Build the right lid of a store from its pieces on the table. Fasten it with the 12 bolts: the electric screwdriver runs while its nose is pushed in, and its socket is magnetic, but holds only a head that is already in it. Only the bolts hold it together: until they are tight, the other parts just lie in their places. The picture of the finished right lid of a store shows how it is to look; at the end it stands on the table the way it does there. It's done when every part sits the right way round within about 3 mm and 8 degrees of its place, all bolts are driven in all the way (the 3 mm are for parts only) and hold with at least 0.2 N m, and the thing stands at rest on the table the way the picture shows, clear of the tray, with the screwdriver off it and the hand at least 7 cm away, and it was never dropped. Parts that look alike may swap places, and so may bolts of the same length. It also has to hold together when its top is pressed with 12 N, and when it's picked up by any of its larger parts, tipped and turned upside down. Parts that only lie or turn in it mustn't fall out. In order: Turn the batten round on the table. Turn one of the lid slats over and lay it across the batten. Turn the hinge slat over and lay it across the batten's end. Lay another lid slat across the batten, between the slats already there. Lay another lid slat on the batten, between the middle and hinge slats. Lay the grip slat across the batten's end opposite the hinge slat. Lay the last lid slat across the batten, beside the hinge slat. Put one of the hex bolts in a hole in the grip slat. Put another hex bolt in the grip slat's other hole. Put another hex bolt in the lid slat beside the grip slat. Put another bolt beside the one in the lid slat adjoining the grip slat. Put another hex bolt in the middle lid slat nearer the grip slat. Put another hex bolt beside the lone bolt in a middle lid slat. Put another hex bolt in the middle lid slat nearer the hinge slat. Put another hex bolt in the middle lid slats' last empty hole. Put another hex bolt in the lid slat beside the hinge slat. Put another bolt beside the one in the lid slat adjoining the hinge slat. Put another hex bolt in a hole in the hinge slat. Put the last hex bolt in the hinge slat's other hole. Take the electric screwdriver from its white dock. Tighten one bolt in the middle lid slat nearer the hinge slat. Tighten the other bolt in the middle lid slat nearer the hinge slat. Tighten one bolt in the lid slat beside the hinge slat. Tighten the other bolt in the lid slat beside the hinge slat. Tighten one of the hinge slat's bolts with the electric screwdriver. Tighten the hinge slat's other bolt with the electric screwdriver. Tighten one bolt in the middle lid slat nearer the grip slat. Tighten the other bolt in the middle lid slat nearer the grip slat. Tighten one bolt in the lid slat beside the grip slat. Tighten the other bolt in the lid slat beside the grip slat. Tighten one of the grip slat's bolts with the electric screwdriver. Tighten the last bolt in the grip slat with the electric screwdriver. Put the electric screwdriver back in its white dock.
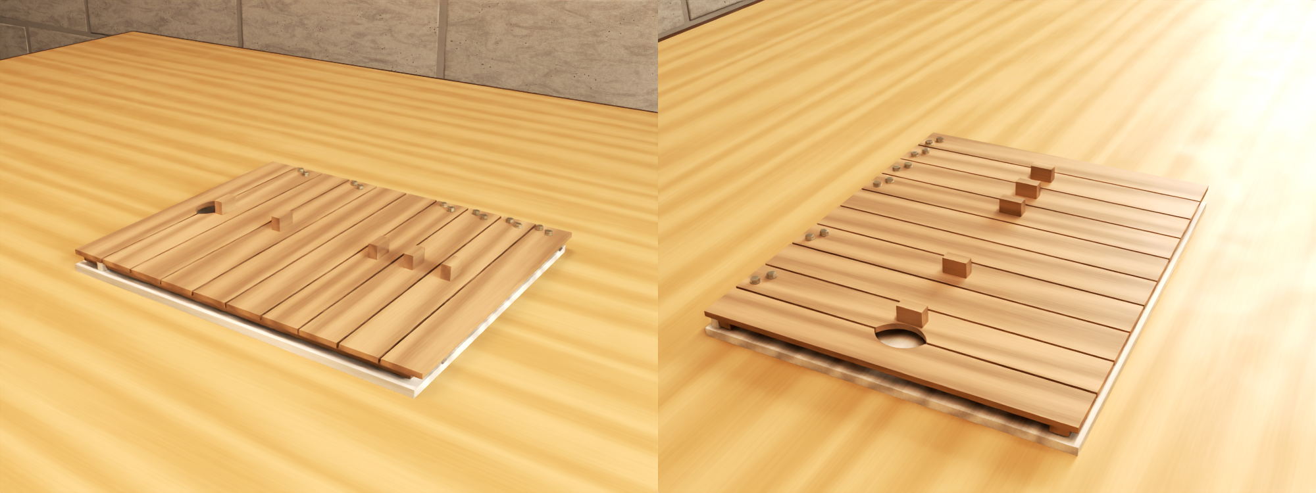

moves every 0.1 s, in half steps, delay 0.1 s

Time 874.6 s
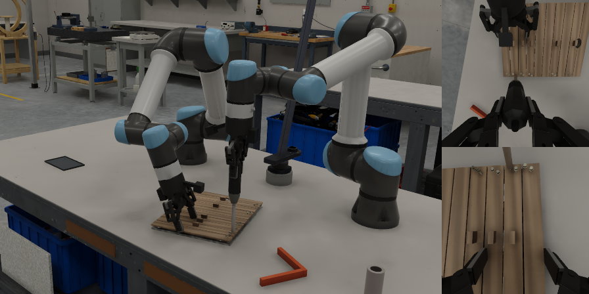C517 R482668605534594493462506408085 L517621594499600499538501592035

hold
hold
hold
L502508501
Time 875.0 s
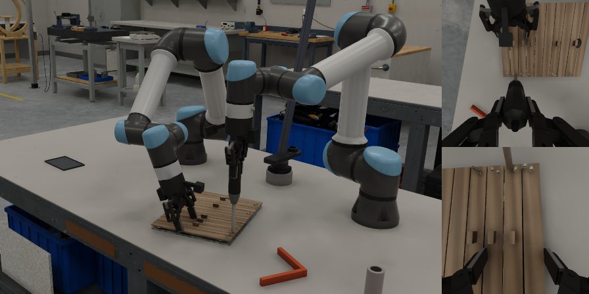C517 R482668605534594493462506408085 L517621594499600499538501592035

hold
hold
L500508500
hold
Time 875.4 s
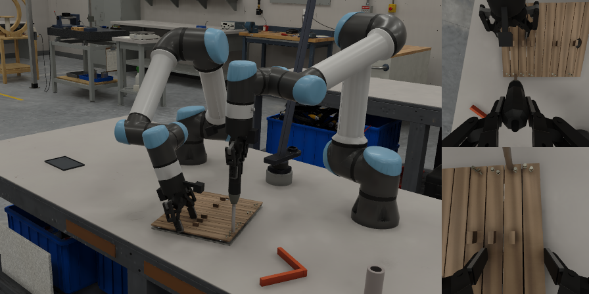C517 R482668605534594493462506408085 L517621594499600499538501592035

hold
L502508501
hold
L500510500
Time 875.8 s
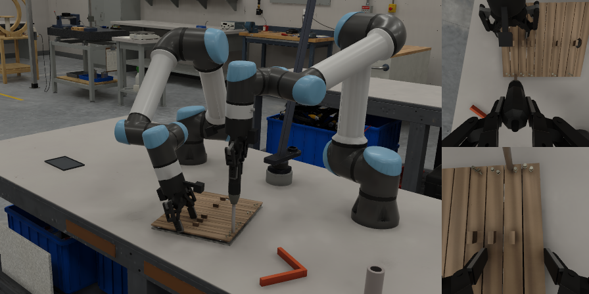C517 R482668605534594493462506408085 L517621594499600499538501592035

hold
hold
L502510501
hold
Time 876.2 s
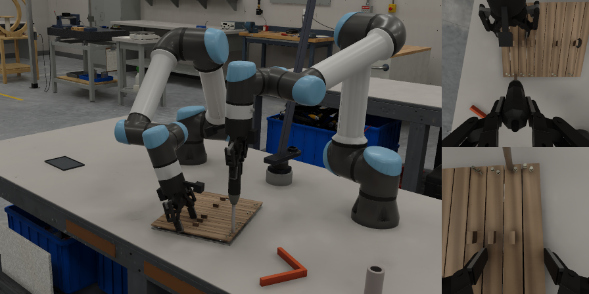C517 R482668605534594493462506408085 L517621594499600500538501592035

L500510500
L500512500
hold
hold
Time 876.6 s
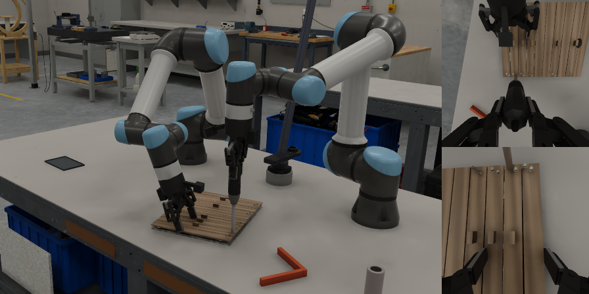C517 R482668605534594493462506408085 L516622594499600500538501592035

hold
hold
L502512501
hold
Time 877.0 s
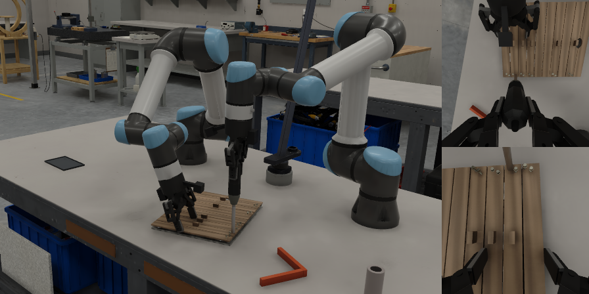C517 R482668605534594493462506408085 L517622594499600500538501592035

hold
hold
hold
hold
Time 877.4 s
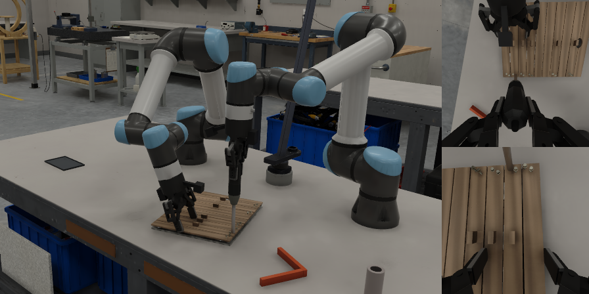C517 R482668605534594493462506408085 L517622594499600500538501592035

hold
L502512501
hold
hold
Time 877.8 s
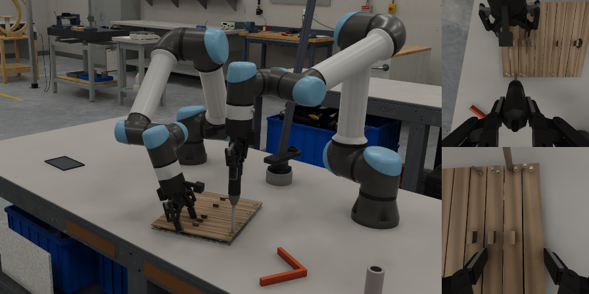C517 R482668605534594493462506408085 L517622594499600500538501592035

hold
hold
hold
hold
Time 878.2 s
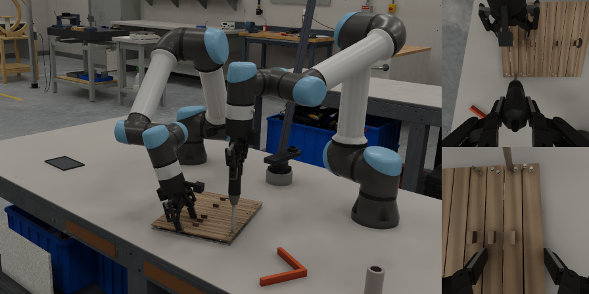C517 R482668605534594493462506408085 L517622594499600500538501592035

hold
hold
hold
L500506500
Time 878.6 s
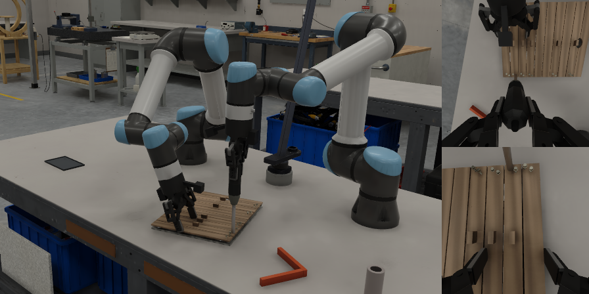C517 R482668605534594493462506408085 L517622594499600500538501592035

L499498502
L500488500
L502482501
L497476497
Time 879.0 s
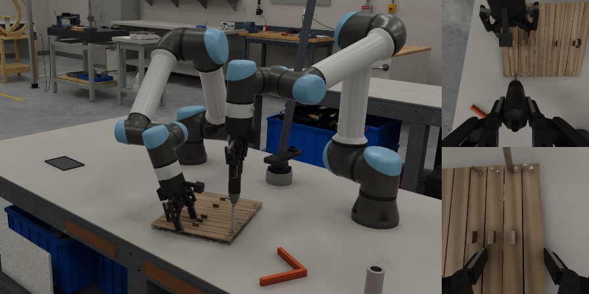C517 R482668605534594493462507408085 L517620594499600499538501592035

L491476494
L490486491
L490496491
L493502494
